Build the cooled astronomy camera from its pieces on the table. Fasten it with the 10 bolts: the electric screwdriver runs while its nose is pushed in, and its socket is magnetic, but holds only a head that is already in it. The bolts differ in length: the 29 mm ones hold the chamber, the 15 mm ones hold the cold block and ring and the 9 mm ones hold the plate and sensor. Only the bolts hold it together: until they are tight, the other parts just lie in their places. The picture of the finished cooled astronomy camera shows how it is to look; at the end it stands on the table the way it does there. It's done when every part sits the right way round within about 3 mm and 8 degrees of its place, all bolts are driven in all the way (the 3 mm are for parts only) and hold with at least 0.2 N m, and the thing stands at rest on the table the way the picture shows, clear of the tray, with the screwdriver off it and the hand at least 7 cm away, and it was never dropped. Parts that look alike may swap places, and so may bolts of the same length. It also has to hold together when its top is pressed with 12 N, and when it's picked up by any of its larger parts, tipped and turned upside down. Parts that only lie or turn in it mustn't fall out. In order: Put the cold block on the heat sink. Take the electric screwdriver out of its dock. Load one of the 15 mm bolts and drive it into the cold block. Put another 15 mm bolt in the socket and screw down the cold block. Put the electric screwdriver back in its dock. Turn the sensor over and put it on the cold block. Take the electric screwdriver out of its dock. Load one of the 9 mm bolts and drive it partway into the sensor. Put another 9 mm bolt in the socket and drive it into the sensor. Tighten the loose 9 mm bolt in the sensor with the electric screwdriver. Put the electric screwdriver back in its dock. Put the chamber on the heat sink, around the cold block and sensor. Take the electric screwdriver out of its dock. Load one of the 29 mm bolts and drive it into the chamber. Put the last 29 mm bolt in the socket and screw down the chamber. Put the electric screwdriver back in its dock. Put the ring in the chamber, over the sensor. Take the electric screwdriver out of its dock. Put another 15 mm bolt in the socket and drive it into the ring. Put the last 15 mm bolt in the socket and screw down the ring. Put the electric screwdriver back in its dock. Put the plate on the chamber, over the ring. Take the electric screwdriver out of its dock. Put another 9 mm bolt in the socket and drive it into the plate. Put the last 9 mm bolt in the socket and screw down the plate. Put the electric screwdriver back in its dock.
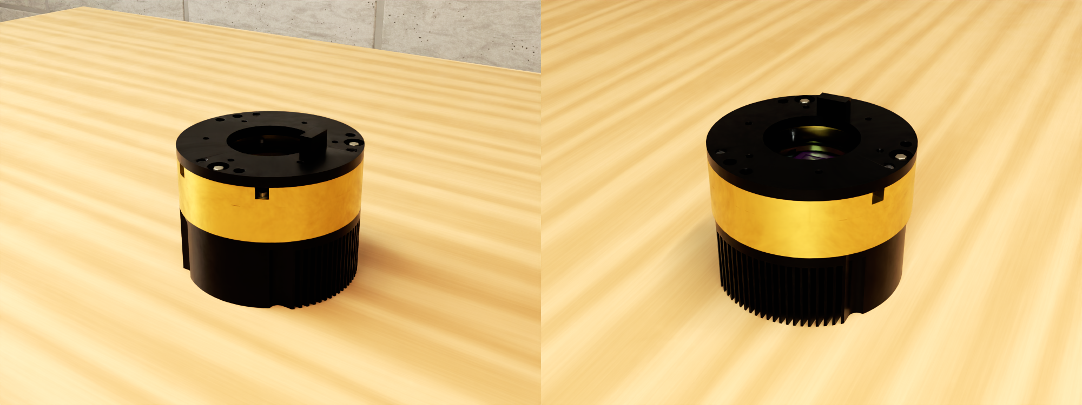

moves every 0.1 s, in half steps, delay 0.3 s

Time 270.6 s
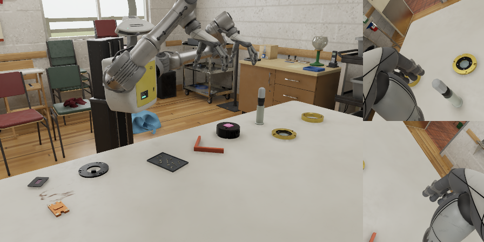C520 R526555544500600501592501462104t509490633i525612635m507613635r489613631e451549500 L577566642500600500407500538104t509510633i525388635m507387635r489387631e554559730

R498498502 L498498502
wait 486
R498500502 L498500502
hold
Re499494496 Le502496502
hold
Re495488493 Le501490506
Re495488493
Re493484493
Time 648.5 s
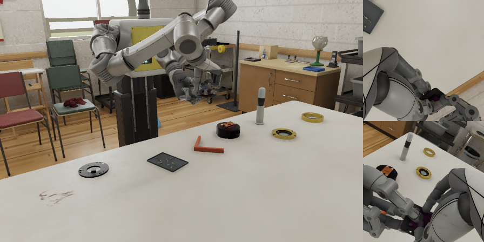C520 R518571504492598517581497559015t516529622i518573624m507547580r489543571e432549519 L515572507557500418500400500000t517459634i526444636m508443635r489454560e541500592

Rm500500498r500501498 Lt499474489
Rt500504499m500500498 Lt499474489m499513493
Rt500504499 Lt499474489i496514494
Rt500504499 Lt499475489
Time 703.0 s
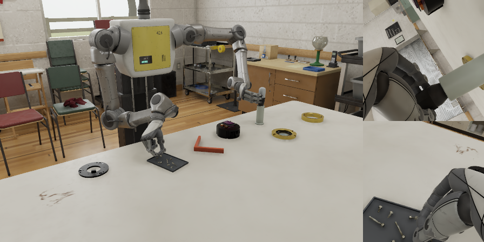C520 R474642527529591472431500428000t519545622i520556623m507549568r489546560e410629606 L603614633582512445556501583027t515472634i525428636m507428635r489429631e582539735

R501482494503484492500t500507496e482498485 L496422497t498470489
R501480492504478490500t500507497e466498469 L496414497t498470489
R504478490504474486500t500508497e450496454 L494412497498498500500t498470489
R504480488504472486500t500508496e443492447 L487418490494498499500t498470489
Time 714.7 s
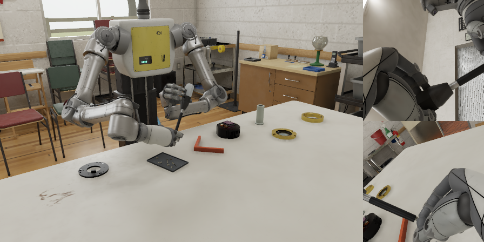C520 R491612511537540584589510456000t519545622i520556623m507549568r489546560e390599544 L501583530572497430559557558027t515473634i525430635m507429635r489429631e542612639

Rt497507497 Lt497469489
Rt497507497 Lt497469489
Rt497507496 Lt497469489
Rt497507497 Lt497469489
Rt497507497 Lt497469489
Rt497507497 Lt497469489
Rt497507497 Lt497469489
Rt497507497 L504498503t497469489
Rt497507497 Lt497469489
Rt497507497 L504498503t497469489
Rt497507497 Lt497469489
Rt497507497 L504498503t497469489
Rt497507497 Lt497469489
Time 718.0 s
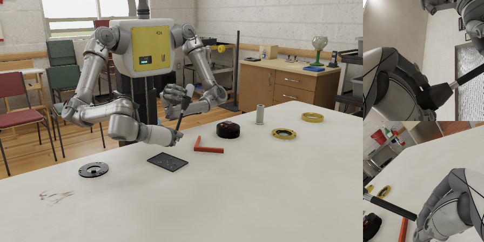C520 R491612511537540584589510456000t519545622i520556623m507549568r489546560e390599544 L502583530572497430559557558027t515473634i525430635m507429635r489429631e542612639

Rt497507497 Lt497469489
Rt497507497 Lt497469489
Rt497507497 Lt497469489
Rt497507497 Lt497469489
Rt497507497 Lt497469489
Rt497507497 Lt497469489
Rt497507497 Lt497469489
Rt497507497 Lt497469489
Rt497507497 Lt497469489
Rt497507497 Lt497469489
Rt497507497 Lt497469489
Rt497507497 Lt497469489
Rt497507497 Lt497469489
Rt498506497i501495498 Lt497469489
Rt498505498i501496498 Lt497469489
Rt498504498i501497499m500500501r500500501 Lt497469489
Rt498504498 Lt497469489
Rt498503498i500498499m500499502r500499502 Lt497469489
Rt499503499m500499502r500499502 Lt497469489
Rt499503499m500499503r500499502 Lt497469489
Rt499503499i500499499r500500502 Lt497469489
Rt499503498m500500502r500500502 Lt497469489
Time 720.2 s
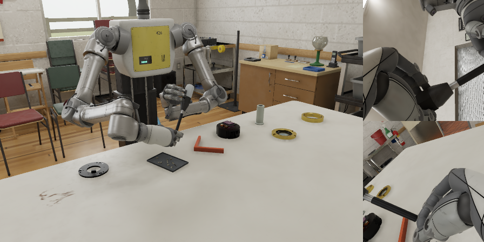C520 R491612511537540584589510456000t519545622i520556623m507548570r489545562e390599544 L502584530572497430559557558027t515473634i525430635m507429635r489429631e542612639

Rt499502498 L502496502t497469489
Rt499502499m500500501 L503494505t497469489
Rt498502499 L503492507t498469489m499508497
Rt499503499m500500501r500499501 L505490507t498469489
Rt499503499 L505488507t498469489
Rt499502499 L503490507t498469489
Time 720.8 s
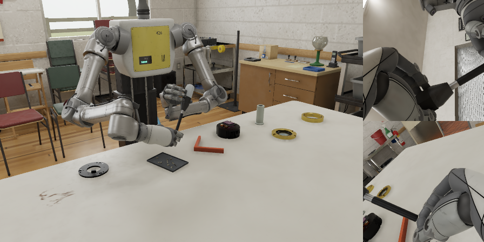C520 R491612511537540584589510456000t519544622i520557623m507547572r489545564e390599544 L502583530572497430559557558027t515473634i525430635m507429635r489429631e542612640

L501492506t498469489e509494495
R499498504 Lt498469489
Lt498469489
Rm499500501 Lt498469489
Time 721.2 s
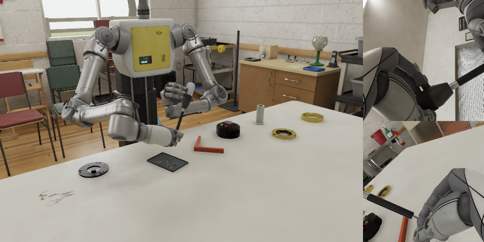C520 R491612511537540584589510456000t519546622i520556623m507547573r489544565e390599544 L502582531572497430559557558027t515473634i525430635m507429635r489430631e543612640

Lt498469489
Lt498469489
Lt497469489
Lt497469489
Lt497469489
Lt497469489
Lt497469489
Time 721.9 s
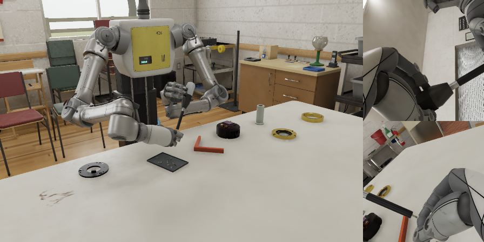C520 R491612511537540584589510456000t519545622i520556623m507547573r489544565e390599544 L502582531572497430559557558027t515473634i525430635m507429635r489430631e543611639

Lt497469489
Lt497469489
Lt497469489
Lt497469489
Lt497469489
Lt497469489
Lt497469489
Lt497469489
Lt497469489
Lt497469489
Lt497469489
Lt497469489
Lt497469489
Lt497469489
Lt497469489
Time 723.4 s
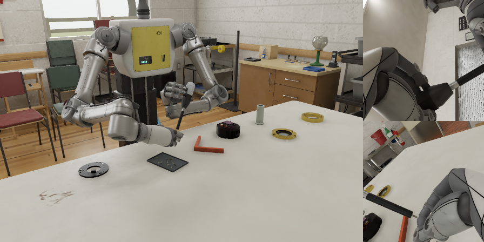C520 R491612511537540584589510456000t519545622i520556623m507547573r489544565e390599544 L502582531572497430559557558027t515473634i525430635m507429635r489430631e543611639

Lt497469489
Ri500499500m500500501 L505498507498502498500t497469489
Rt500498500i500502500m500500502r500500503 L510498516499504496500t497469489
Rt499495501i499504501m500499504r500499505 L521498534501508492500t497469489
R501498504t499494501i499505501m500499504r500499506 L533500552504512488500t497469489
Rm500499504 L548506570505516483500t497469489
R503498505m500500503 L558510584507518479500t497469489r499504499e608452589
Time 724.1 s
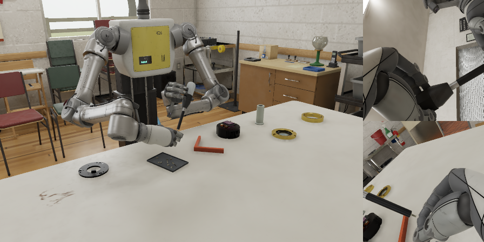C520 R491612511537540584589510456000t519545622i520557623m507547574r489544567e390599544 L504582533570495429561556556027t515473634i525430635m507429635r489429631e548610643

R509500509500496500500m500501502 L563512593512518478500t497469489
R521504521500492500500 L564512595516514478500t497469489
R537510536498488502500m500501501 L565510593517508480500t497469489e583426604
R551516550498484502500 L563508589521504481500t497469489
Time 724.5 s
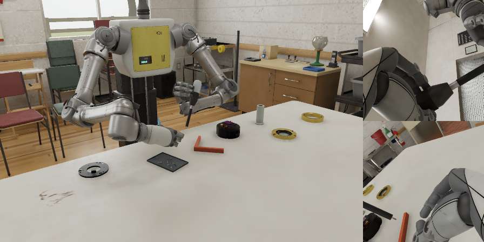C520 R492612511537540584589510456000t518540622i519562624m507546579r489543572e390599544 L512583545561491422572546552027t515473634i525430635m506429635r489429631e563605656

R561522562498480500500 L564510587523500483500t497469489
R568526569498478500500 L565510587523494485500t497469489e544422594
R572528574498478502500 L563510589524488486500t497469489
R571526576498478502500 L561510588524484488500t497469489
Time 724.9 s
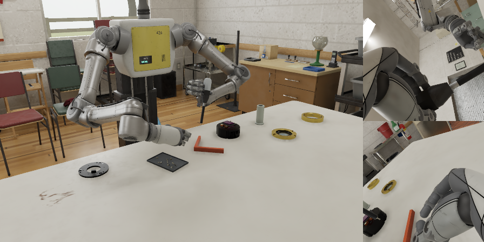C520 R500616520528540587593511466000t518539623i519562624m507547580r489543572e399601544 L526586566554494416583525551027t515472634i525430635m506429635r488429631e584586684

R566526571498478500500 L554512581524480491500t497469489e511442573
R559522566498480500500 L546516572521478493500t497469489
R545518551498484500500 L532518554515482494500t497469489
R531512535498490500500 L521522538511486496500t497469489m500508497
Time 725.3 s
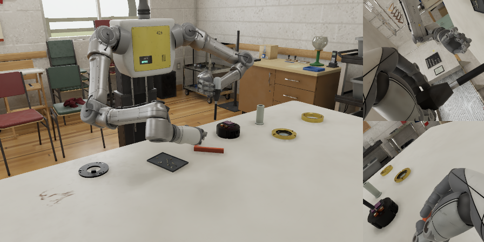C520 R515622536512541590598511482000t518539623i519562624m507547580r489543572e414602545 L540589585560504420579507560027t515472634i525429635m506429635r488429631e589571702

R517504519498494500500 L511520522t497469489
R505500507 L503514509502496498500t497469489
L498508502t497469489
Lt497469489
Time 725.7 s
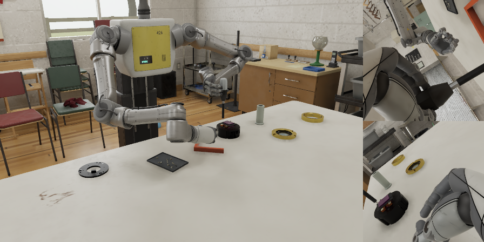C520 R524625545503542591599511492000t518539623i519562624m507547580r489543572e423602547 L547594596569510428572498569027t515472634i525429635m507429635r488429631e588567709

R496498501 L498498502t497469489
Lt497469489
Lt497469489
Lt496469489
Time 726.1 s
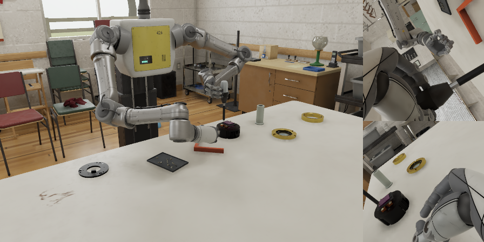C520 R524626546502542591599511493000t518539623i519562624m507547580r489543572e423602547 L548596596570510429572497570027t515472634i525429635m507429635r488429631e588568710

Lt496469489
Lt496469489
Lt496469489
Lt496469489
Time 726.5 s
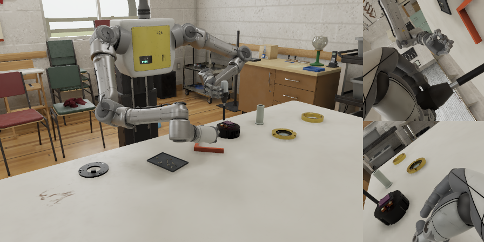C520 R524626546502542591599511493000t518539623i519562624m507547580r489543572e423602547 L548596596570510429572497570027t515472634i525429635m507429635r488429631e588568710

Lt496469489
Lt496469489
Lt496469489
Lt496469489
Lt496469489r501505499
Lt496469489
Lt496469489
Lt496469489r500505498
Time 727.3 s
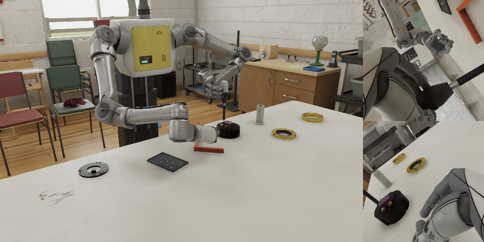C520 R524626546502542591599511493000t518539623i519562624m507547580r489543572e423602547 L548596596570510429572498570027t515472634i525429635m507429635r489429631e588568710

Lt496469489
Lt496469489
Lt496469489
Lt496469489r500504499
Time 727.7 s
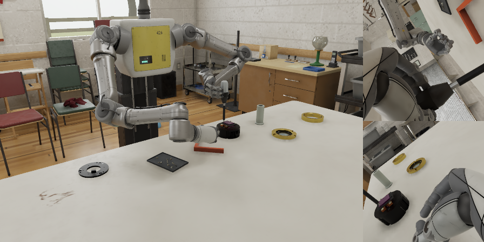C520 R524626546502542591599511493000t518539623i519562624m507547580r489543572e423602547 L548596596570510429572498570027t515472634i525429635m507429635r489429631e588568710

Lt496469489
Lt496469489
Lt496469489
Lt496469489
Lt496469489
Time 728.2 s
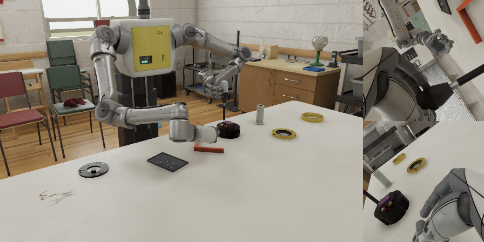C520 R524626546502542591599511493000t518539623i519562624m507547580r489543572e423602547 L548596596570510429572498570027t515472634i525429635m507429635r489429631e588568710

Lt496469489
Lt496469489
Lt496469489
Lt496469489
Lt496469489
Lt496469489
Lt496469489
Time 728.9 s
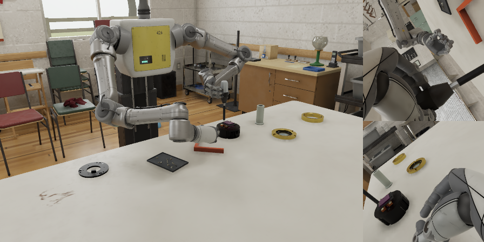C520 R524626546502542591599511493000t518539623i519562624m507547580r489543572e423602547 L548596596570510429572498570027t515472634i525429635m507429635r489429631e588568710

Lt496469489
L496498499t496469489
L494500499502500500500t496469489
L494502497502500502500t496469489
L494502499502500502500t496469489
L496500499t496469489
Lt496469489e505498491
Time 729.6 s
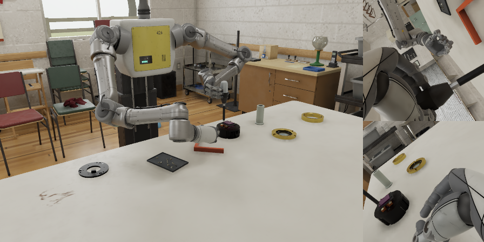C520 R524626546502542591599511493000t518539623i519562624m507547580r489543572e423602547 L547597596570511429572497570027t515472634i525429635m507429635r489429631e587568709

Lt496469489
Lt496469489
Lt496469489
Lt496469489
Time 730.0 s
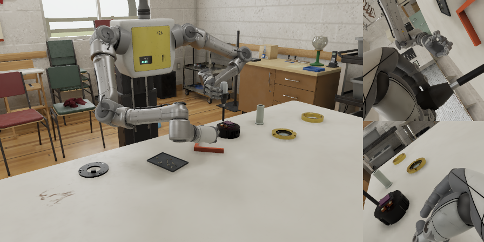C520 R524626546502542591599511493000t518539623i519562624m507547580r489543572e423602547 L547597596570512429571498570027t515472634i525429635m507429635r489429631e588569708

Lt496469489
Lt496469489
Lt496469489
Lt496469489
Lt496469489
Lt496469489
Lt496469489
Lt496469489
Lt496469489
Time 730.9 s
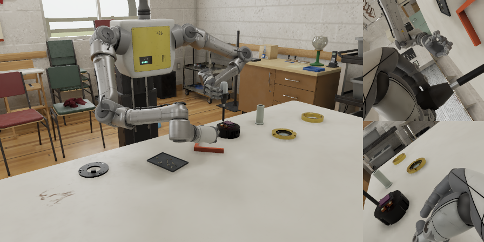C520 R524626546502542591599511493000t518539623i519562624m507547580r489543572e423602547 L547597596570512429572498570027t515472634i525429635m507429635r489429631e588569708

Lt496469489
Lt496469489
Lt496469489
Lt496469489
Lt496469489
Lt496469489
Lt496469489
Lt496469489
Lt496469489
Lt496469489
Lt496469489
Lt496469489
Lt496469489
Lt496469489
Lt496469489
Lt496469489
Lt496469489
Lt496469489
Lt496469489
Lt496469489
Lt496469489
Lt496469489
L496498501t496469489
L496500501t496469489
L496502501t496469489
L498504502t496469489
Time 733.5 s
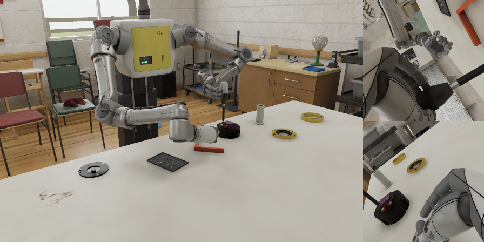C520 R524626546502542591599511493000t518539623i519562624m507547580r489543572e423602547 L547597596570512429572498570027t515472634i525429635m507429635r489429631e588569708

L498504502t496469489
Lt496469489
Lt496469489
L498498500t496469489
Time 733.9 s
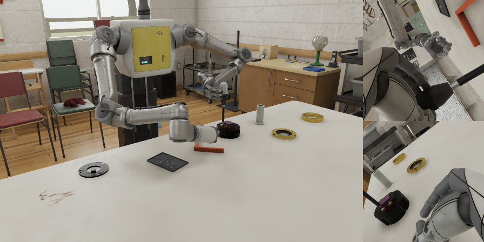C520 R524626546502542591599511493000t518539623i519562624m507547580r489543572e423602547 L547598596570512429572498570027t515472634i525429635m507429635r489429631e588569708

Lt496469489
Lt496469489
Lt496469489
Lt496469489
Lt496469489
Lt496469489
Lt496469489
Lt496469489
Lt496469489
Lt496469489
Lt496469489
Lt496469489
Lt496469489
Lt496469489
Lt496469489
Lt496469489
Lt496469489
Lt496469489
Lt496469489
Lt496469489
Lt496469489
Lt496469489
Lt496469489
Lt496469489
Lt496469489
Lt496469489
Lt496469489
Lt496469489
Lt496469489
Lt496469489
Lt496469489
Lt496469489
L496498501t496469489
L498500502t496469489
L498504502t496469489
L498506502t496469489
L496506501t496469489
